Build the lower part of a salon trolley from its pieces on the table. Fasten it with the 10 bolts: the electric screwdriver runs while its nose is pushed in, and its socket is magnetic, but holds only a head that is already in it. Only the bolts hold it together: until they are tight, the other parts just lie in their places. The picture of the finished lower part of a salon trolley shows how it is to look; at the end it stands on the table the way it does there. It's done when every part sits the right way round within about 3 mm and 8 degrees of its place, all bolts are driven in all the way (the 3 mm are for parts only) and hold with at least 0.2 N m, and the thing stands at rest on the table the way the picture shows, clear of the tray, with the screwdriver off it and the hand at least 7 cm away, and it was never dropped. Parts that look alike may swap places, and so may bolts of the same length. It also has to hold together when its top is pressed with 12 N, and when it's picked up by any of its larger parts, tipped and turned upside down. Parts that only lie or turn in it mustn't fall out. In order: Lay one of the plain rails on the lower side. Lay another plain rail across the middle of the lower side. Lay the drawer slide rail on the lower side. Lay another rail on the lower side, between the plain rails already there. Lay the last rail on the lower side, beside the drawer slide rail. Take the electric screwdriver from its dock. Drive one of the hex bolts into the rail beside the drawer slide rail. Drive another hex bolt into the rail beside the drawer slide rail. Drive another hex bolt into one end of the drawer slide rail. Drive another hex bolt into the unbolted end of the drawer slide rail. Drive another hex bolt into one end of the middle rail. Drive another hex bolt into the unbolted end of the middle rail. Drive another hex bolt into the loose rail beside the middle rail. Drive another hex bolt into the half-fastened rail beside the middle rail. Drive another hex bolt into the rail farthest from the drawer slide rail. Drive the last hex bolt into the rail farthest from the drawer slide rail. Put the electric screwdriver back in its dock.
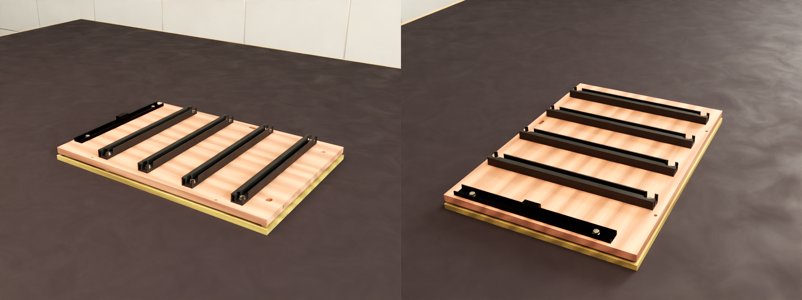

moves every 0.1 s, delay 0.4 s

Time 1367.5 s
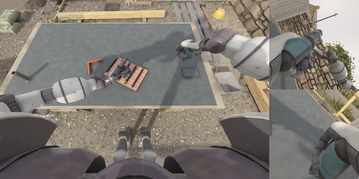C568 R583634368500600500457500590000t525550633i529564634m509556579e667560257 L499621326585468458459509409000t584382598i532456581m507458572e359598266 E500568

hold
hold
hold
hold
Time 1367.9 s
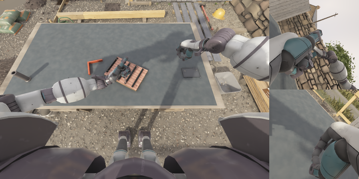C568 R583634368500600500457500590000t525550633i529564634m509556579e667560257 L499621326585468458459509409000t584382598i532456581m507458572e359598266 E500568

hold
hold
hold
hold
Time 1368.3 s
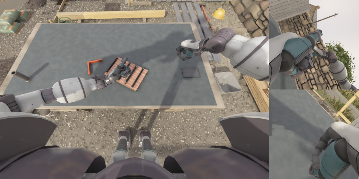C568 R583634368500600500457500590000t525550633i529564634m509556579e667560257 L499621326585468458459509409000t584382598i532456581m507458572e359598266 E500568

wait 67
R501500500500498500500t500500499i500501500m500499504
R503500501500495500500t500496500i499506501m500498509
R505501501499490500500t499494501i498508502m500500510
R506502501498487500500i499507501m500500508
R507502500498484501500m500500506
R508502500498483501500m500500503
R508503500498482501500t500499500m500500502
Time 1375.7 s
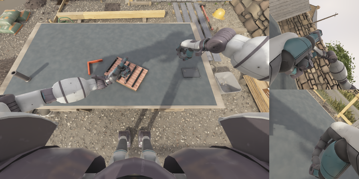C568 R584634368500600500454500589000t525549632i528566634m509554583e667560257 L499621326585468458459509409000t584382598i532456581m507458572e359598266 E500568

R507504500497482501500
R508505501497482501500
R508505502498482501500
R507506502498481500500
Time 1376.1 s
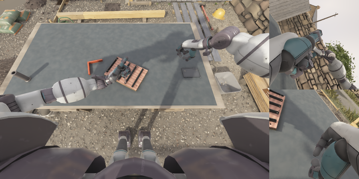C568 R587634368500600498436502576000t524544634i527573635m509554592e667559258 L499621326585468458459508409000t584382598i532456581m507458572e359598266 E500568

R507507501498481500500
R507508500498482500500
R508508500497482501500
R508508500497482501500e491507517
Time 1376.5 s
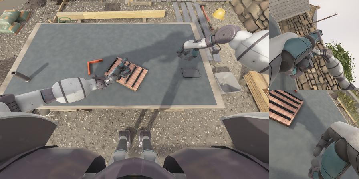C568 R590636368500600495417503556000t524544633i527573635m509554593e665561261 L499621326585468458459509409000t584382598i532456581m507458572e359598266 E500568

R508509500498482500500
R507510500498482499500
R507511500497482500500
R507510501497482500500
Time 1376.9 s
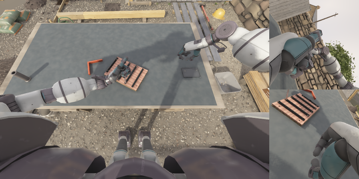C568 R594640368500600492404503528000t524544633i527573635m509554593e661566268 L499621326585468458459508409000t584382598i532456581m507458572e359598266 E500568

R507511501498482500500
R507512501498482499500
R507513501497482499500
R507513501497482499500
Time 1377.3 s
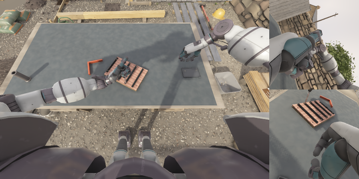C568 R597643368502599490400503505000t524544633i527573635m509554593e658569273 L499622326585468458459508409000t584382598i532456581m507458572e359598266 E500568

R507513500498481499500
R508513500498481499500
R508513500498482499500e486503519
R507515500497482499500
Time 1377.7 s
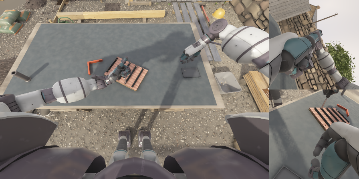C568 R600648368504599488402501478000t524544633i527573635m509554593e652573281 L499622326585468458459508409000t584382598i532456581m507458572e359598266 E500568

R507516501498482499500
R506518501498482499500
R506519501498483499500
R506521501498486499500
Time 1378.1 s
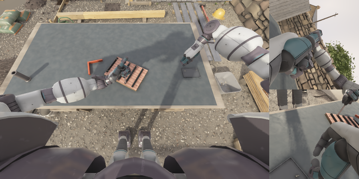C568 R604655368507599487414500450000t524544633i527573635m509554593e645576290 L499622326585468458459508409000t584382598i532456581m507458572e359598267 E500568

R505522500499490499500
R503521499
R502519499500498499500
R501514500
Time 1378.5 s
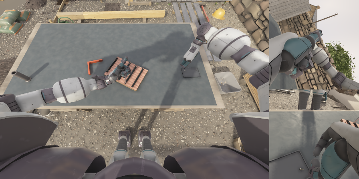C568 R606661368510599486428498431000t524544633i527573635m509554593e640579295 L499622326585468458459508409000t584382598i532456581m507458572e359598267 E500568

R499509500
R500504500
hold
hold
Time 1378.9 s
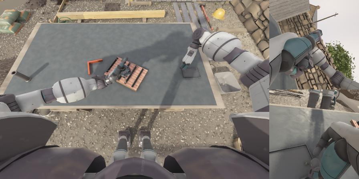C568 R608670368511598486434497425000t524544633i527573635m509554593e635582298 L499622326585468458459508409000t584382598i532456581m507458572e359598267 E500568

hold
hold
hold
hold
hold
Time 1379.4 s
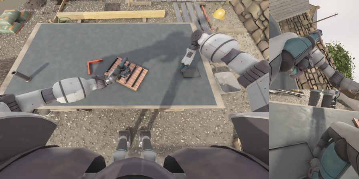C568 R608672368511598486434497425000t524544633i527573635m509554593e634583298 L499622326585468458459508409000t584382598i532456581m507458572e359598267 E500568

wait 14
R500500499500497500500
R501501498501490499500e501495503
R502502498502484499500
R502502498502481499500
R501502498502481499500
R501502498502481498500
R501504498502484498500
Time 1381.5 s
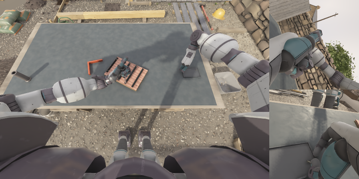C568 R608673368513598489442499419000t524544633i527573635m509554593e635582299 L499622326585468458459508409000t584382598i532456581m507458572e359598266 E500568

R500505499501491499500
R500507499
R500507500
R500506500
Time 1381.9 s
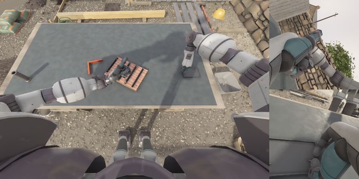C568 R609673367517598495464502407000t524544633i527573635m509554593e635581299 L499622326585468458459508409000t584382598i532456581m507458572e359598266 E500568

R501504501
R501503501
R500503500i499500500
hold
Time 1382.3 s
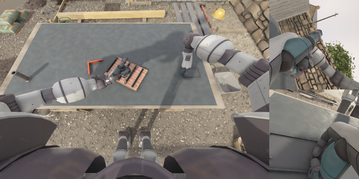C568 R609676367518598497471503404000t524544633i527573635m509554593e634582299 L499622326585468458459508409000t584382598i532456581m507458572e359598266 E500568

hold
R499503500t500502501i500498501
Rt500504501i500496501
hold
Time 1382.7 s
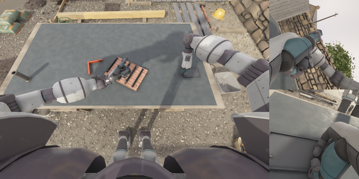C568 R609677367518598497471502404000t524544633i527572635m509554593e634582300 L499622326585468458459509409000t584382598i532456581m507458572e359598267 E500568

Rt500504500i500495500
Rt500503500
Rt500503500i500497500
Rt500500499i500499500
Rt501502499i501497499m500500497
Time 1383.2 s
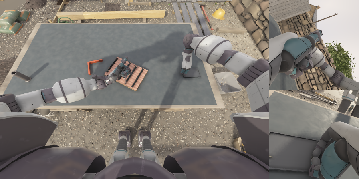C568 R609677367518598497471502404000t524548633i527569635m509554593e634582300 L499622326585468458459509409000t584382598i532456581m507458572e359598267 E500568

Rt501503498i501496498m500499496
Rm500499496
Rt500503499m500500496
Rt500502499i500498499m500500496
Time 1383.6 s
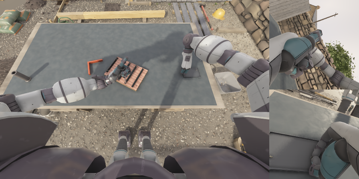C568 R609677367518598497471503404000t524549632i528566635m509554592e634582300 L499622326585468458459509409000t584382598i532456581m507458572e359598267 E500568

Rm500500496
Rm500500496
Rm500501497
hold
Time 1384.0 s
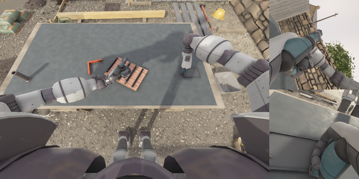C568 R609677367518598497471503404000t524549632i528566635m509554587e634582300 L499622326585468458459509409000t584382598i532456581m507458572e359598267 E500568

hold
hold
hold
hold
hold
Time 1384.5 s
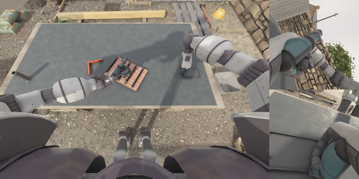C568 R609677367518598497471503404000t524549632i528566634m509555582e634582300 L499622326585468458459509409000t584382598i532456581m507458572e359598267 E500568

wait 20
L500499501
R500500500 L500497501
R500497500 L500494501
R500493501 L501492500500500501500
R500487500 L501490499
R499482499500499500500 L501489499
R497480498502497500500 L502488500
R494481497504495500500e512488495 L504488501500500500500
R492484496505491499500 L507488504499500500500
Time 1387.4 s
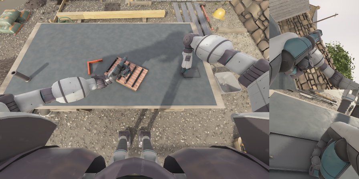C568 R609675367518598498471503404000t524549632i528566635m509555582e635581299 L499619326585467459459508409000t584382598i532456581m507458572e358597266 E500568

R489488495507488499500 L510487506
R488491494509486499500 L511487508499501500500
R488493494510485499500 L512488509498501500500
R487494495510484498500 L512488509498500499500
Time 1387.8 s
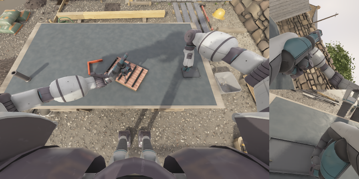C568 R608667366518598503477507403000t524549632i528566635m509555582e640576297 L500614326585467459459508409000t584382598i532456581m507458572e358596267 E500568

R485495495509484498500 L512487509499500499500
R485495495509485499500 L512487509499500500500
R486495495510485499500 L512487510498501500500
R486496494510484499500 L513489510
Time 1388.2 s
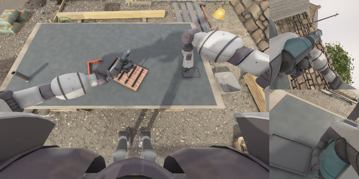C568 R603663365518597518495519402000t524549632i528566635m509555582e644574293 L504610329584465458458506410000t584382598i532456581m507458572e360596270 E500568

R487496494510484499500 L513489510499500500500
R488496495510485498500 L512488508498500500500
R488496495510485498500 L512488508498500499500
R488496495510485499500 L512488508499501499500
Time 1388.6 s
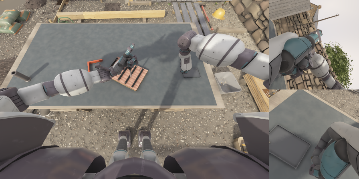C568 R596660364513592537521534409000t524549632i528566635m509555582e649572288 L510603334583462458457504410000t584382598i532456581m507458572e364597276 E500568

R488497494510484499500 L512489509499501500500
R489497494511484499500 L512488509498500500500
R489497495511485499500 L512488509498500500500
R489496496510485499500 L512487508499500500500
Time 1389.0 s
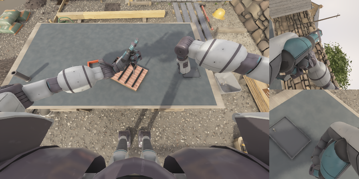C568 R591659362506586551540545420000t524549632i528566635m509555582e651571285 L514599338582460459456502410000t584382598i532456581m507458572e366598279 E500568

R488497496510484498500e507495491 L512488508499501500500
R487497496511484498500 L513488508498501500500
R487497496511485499500 L513487509498500499500
R488496496510484499500 L512487508498500499500
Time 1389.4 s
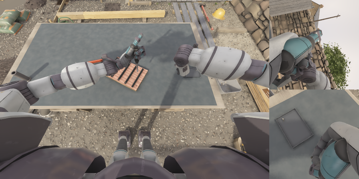C568 R585656361493576565559556441000t524549632i528566635m509555582e655569278 L520593342581458459455501411000t584382598i532456581m507458572e371598285 E500568

R488496496510484499500 L513489508
R488497495510484499500 L512488509499501500500
R488498495511485499500 L513488508498501500500
R489498497511485498500 L513489508498500500500
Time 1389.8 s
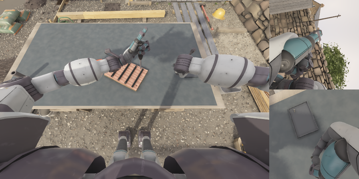C568 R579654359478566572571561466000t524549632i528566635m509555582e658567274 L525588345580456459454499411000t584382598i532456581m507458572e375599289 E500568

R490498497510484498500 L513489508498500500500
R489498497510484499500 L513488509499500499500
R489497497511484499500 L513487508499500499500
R489497498511484499500 L513488508498501500500
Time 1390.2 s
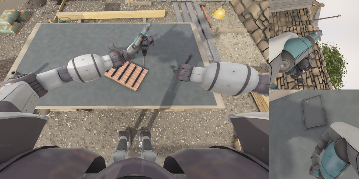C568 R573652358463555574578563492000t524549632i528565635m509555582e661567269 L531583349579454459453497412000t584382598i532456581m507458572e379599294 E500568

R489498498511484499500 L512488508498501500500
R489499498510485499500 L512488508
R489499497510485499500 L513489508498500499500
R490498498510484499500 L514487509
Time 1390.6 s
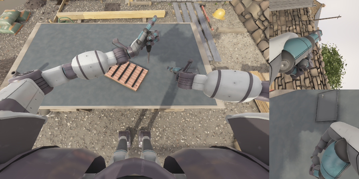C568 R568651357449547572578560517000t524549632i528565634m509555582e663566265 L535579352578452460452496412000t584382598i532456581m507458572e383599297 E500568

R490499498511484499500 L514489509498500500500
R489499498511484499500 L513487508498501500500
R488500498510484499500 L513488508
R488499499510485499500 L513488509499500499500
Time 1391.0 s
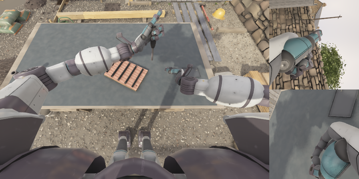C568 R562650356434538565572554543000t524549632i528565634m509555582e664565261 L541574356577450460451494413000t584382598i532456581m507458572e388598302 E500568

R489499500510485499500 L513489509498500499500
R490499499510485499500 L512490509498501500500
R491498500509487499500 L510490507499501500500
R493499499506490499500 L507492505499500500500
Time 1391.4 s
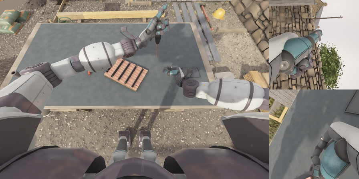C568 R556649354420530552560544566000t524549632i528565634m509555582e665566258 L546569360576448460450492414000t584382598i532456581m507458572e393597307 E500568

R496500500504494500500e499500502 L505494503
R498500500502497500500 L502495501
R499499500501498500500 L501497500
hold
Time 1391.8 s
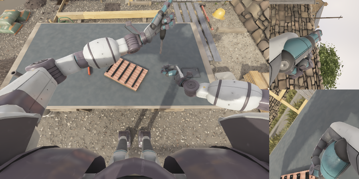C568 R550648353411526537544532584000t524549632i528565634m509555582e665568256 L552564364574446461448491415000t584382598i532456581m507458572e398596311 E500568

hold
hold
hold
hold
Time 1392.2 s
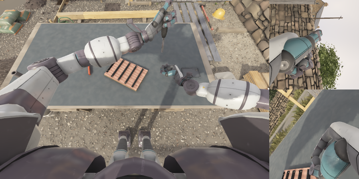C568 R549648353409525533540529587000t524549632i528565634m509555582e665567257 L553563365574445461449491415000t584382598i532456581m507458572e399596312 E500568

hold
Ri500499500
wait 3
Rt501503499
hold
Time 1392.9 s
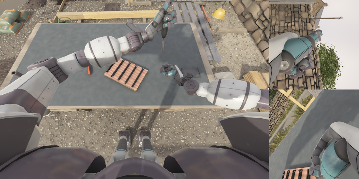C568 R549648353409525533540529587000t524549632i528565635m509555582e665567257 L553563365574445461449491415000t584382598i532456581m507458572e399596312 E500568

hold
hold
Ri501498499
Ri500498499
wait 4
